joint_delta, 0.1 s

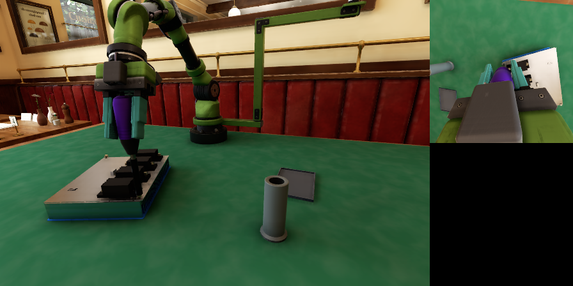R joints 12 34 33 79 -36 58 -9, 558 105 187, 37 12 -92, 28 -96 -1, 41. Camera 831 410 283, -86 -40 -31, -40 91 -4

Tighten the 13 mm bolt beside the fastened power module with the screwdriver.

R498507495493494510494460
